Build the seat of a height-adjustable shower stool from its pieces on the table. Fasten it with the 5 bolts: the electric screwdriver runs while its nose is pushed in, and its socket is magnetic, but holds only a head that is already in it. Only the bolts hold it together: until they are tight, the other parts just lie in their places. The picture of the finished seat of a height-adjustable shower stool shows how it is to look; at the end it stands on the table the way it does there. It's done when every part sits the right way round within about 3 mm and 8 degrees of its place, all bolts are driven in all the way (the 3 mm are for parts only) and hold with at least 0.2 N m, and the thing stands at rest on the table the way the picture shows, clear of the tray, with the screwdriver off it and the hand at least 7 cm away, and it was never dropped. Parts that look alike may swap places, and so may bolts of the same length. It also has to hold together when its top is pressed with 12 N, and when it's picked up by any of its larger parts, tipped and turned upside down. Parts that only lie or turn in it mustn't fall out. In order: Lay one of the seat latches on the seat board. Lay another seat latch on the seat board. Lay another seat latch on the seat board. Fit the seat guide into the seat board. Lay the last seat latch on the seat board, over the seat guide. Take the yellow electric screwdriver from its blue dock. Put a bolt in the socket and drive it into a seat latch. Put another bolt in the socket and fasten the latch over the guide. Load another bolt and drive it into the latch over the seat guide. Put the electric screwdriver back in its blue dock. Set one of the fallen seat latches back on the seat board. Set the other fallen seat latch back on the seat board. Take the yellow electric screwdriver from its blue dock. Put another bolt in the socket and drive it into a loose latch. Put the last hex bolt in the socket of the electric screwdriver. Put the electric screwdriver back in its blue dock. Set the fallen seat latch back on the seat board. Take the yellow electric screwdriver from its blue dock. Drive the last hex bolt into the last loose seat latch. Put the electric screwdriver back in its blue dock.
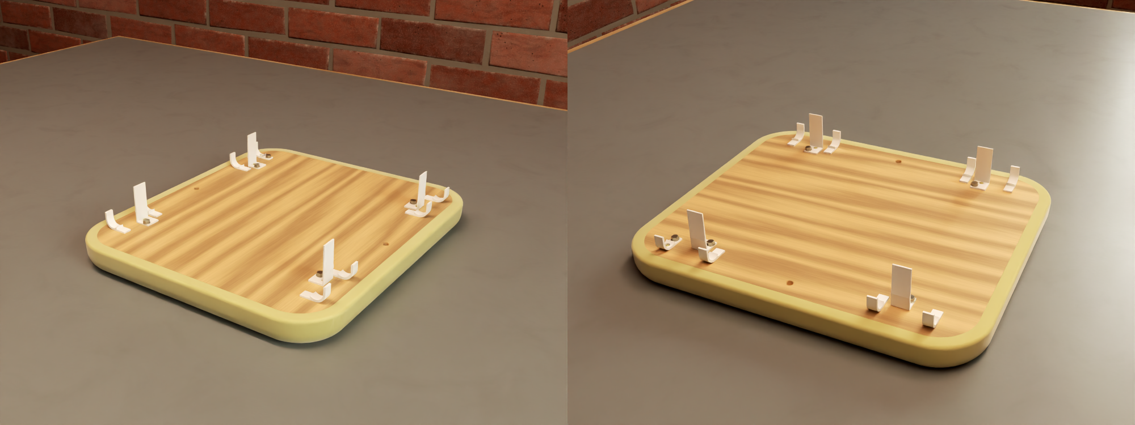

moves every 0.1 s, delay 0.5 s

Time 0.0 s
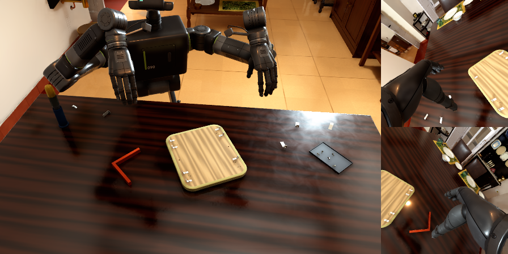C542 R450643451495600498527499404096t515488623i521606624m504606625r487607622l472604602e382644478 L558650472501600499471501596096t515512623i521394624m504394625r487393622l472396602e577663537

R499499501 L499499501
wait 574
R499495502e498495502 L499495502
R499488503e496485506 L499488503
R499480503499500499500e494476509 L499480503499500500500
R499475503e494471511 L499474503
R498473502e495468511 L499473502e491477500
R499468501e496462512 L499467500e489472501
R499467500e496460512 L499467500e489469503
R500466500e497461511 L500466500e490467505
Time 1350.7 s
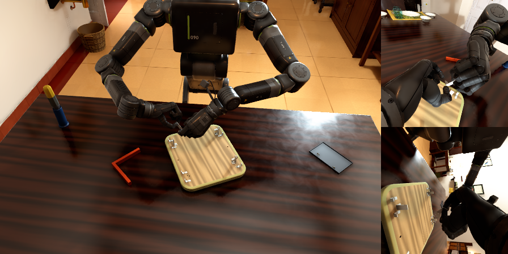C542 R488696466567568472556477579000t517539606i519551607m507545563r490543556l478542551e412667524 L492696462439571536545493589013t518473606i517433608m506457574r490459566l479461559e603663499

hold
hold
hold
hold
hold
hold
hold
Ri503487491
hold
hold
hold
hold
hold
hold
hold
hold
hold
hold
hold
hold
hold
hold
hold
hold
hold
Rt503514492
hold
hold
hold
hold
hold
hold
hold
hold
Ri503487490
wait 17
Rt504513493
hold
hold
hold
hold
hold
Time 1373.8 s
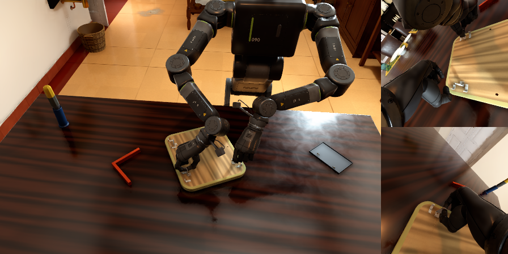C542 R494721427489599497403489477000t517539606i519550607m507545563r490543556l478542551e488656506 L548714438500600499558501581013t518473606i517433608m506457574r490459566l479461559e637655482

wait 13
Ri503488492
hold
hold
hold
hold
hold
hold
Rt501513491
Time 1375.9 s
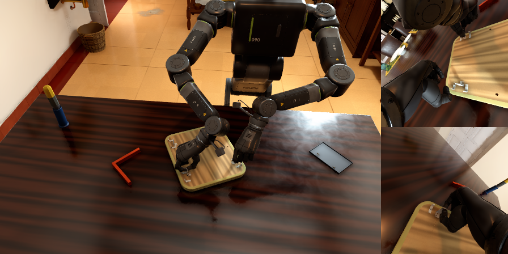C542 R494721427489599497403489477000t517539606i519551607m507545563r490543556l478542551e488656506 L548714438500600499558501581013t518473606i517433608m506457574r490459566l479461559e637655482

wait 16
Rt502513491
hold
hold
hold
hold
hold
hold
R501500502502499499500
R501501503504498499500
R501501503504498499500
R501500503503499499500
R501499502
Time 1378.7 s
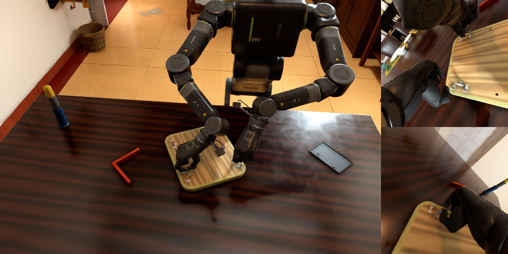C542 R494721427489599497403489477000t517539606i519550607m507545563r490543556l478542551e488656506 L548714438500600499558501581013t518473606i517433608m506457574r490459566l479461559e637655482

hold
hold
hold
hold
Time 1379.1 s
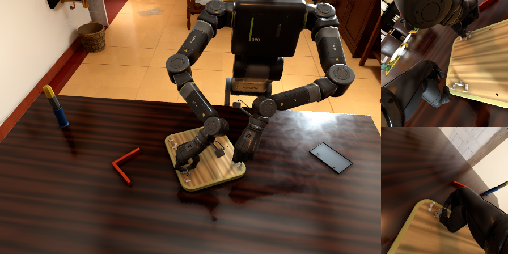C542 R494722428491600502404492474000t517539606i519550607m507545563r490543556l478542551e488656506 L548714438500600499558501581013t518473606i517433608m506457574r490459566l479461559e637655482

hold
hold
R501499501
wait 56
R501499500500500502500t503514491
R501499500499500504500
R501499500499500504500
R500500501499500503500
hold
R501500501
Re501497497
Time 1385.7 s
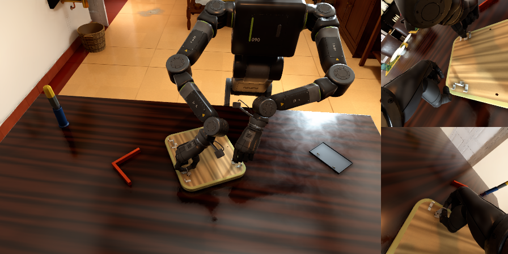C542 R494723428490599503404491474000t517539606i519551607m507545563r490543556l478542551e488657506 L548714438500600499558501581013t518473606i517433608m506457574r490459566l479461559e637655482

R500500501
hold
R500499501
R501500501
